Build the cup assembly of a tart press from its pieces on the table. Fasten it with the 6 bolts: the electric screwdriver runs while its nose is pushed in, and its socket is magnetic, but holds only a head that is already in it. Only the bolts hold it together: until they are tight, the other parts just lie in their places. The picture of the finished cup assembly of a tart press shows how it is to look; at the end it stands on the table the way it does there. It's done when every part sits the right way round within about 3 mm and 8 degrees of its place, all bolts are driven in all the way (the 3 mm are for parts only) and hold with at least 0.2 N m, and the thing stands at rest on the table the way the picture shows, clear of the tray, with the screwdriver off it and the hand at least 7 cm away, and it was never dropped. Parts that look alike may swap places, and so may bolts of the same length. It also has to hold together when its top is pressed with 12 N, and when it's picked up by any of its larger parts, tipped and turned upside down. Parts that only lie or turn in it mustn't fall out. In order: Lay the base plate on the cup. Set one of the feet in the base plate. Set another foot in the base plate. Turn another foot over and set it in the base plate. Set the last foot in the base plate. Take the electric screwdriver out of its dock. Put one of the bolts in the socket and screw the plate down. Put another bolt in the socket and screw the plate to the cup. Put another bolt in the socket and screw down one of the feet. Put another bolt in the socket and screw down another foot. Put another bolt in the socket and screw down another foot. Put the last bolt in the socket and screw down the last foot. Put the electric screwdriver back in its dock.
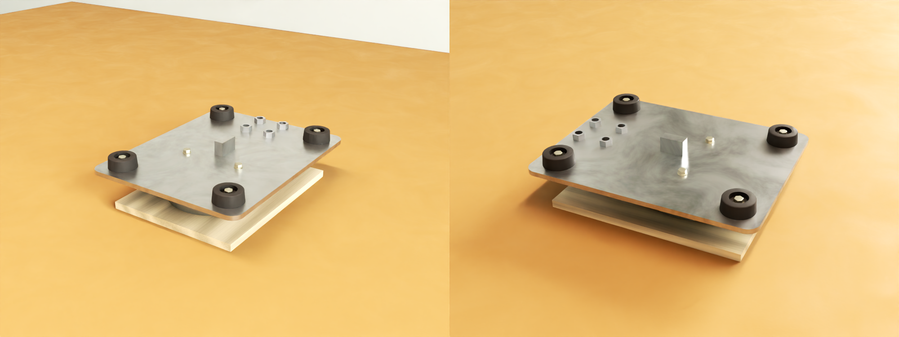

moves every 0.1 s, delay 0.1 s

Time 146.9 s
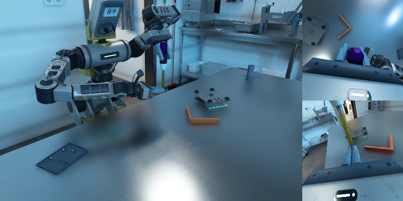C524 R515601512587518545546502411002e398586468 L517564509529586459418500443033e530524597

L499500500500513500500
L499500500500513501500
L498500499501514500500
L498500499501514500500
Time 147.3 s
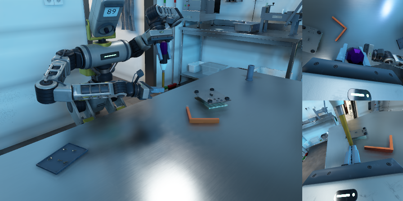C524 R516601512587518545546502411001e398586468 L517564509520586454408500461033e534527600

L498500500500514500500
L498500500500513500500
L498500500500513500500e504506503
L498500500501513500500
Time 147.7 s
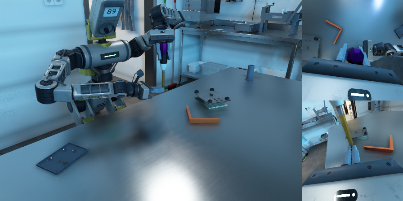C524 R516601512587518545546502411001e398586468 L516564508511586451402500480033e536531601

L499500501500511500500
L500501501500507500500
L500501500501503500500
R499499500500500499500 L500501500
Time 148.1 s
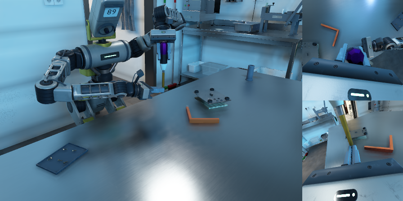C524 R516601512587518545546502411002e398586468 L516564508504586450400500491033e538533602

hold
hold
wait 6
L500499500
L500496500501498500500
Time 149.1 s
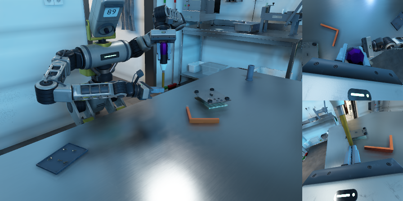C524 R515601512587518545546501411002e398586468 L516564508504586450400500491033e538533602

L501494501501492499500
L502493501500483499500
L503493500499475500500
L504494501500470500500e483480493
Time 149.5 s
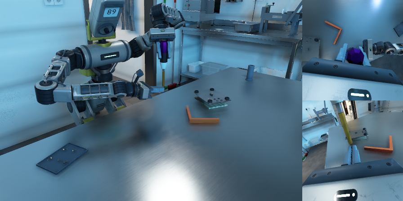C524 R515601512588517545546501411002e398587468 L517562508516587453405500469033e534528600

L504495502500469500500
L503496502500468500500
L504497503500468500500
L504496503500468500500e477485485
